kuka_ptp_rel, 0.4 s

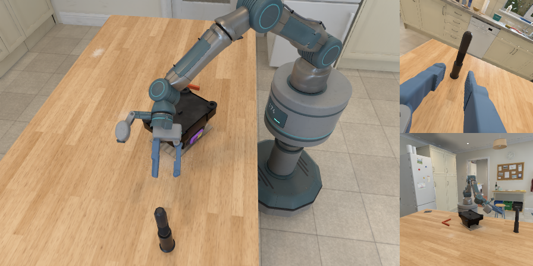R joints -6 51 76 82 49 60, 789 270 188, 38 80 -47, 92 -40 7, 44. Torso joints 106. Base. Camera 847 727 858, -26 -62 -74, -92 38 0

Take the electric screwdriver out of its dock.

PTP_REL {A1 -6.46, A2 1.08, A3 3.15, A4 22.85, A5 -7.53, A6 -10.18}
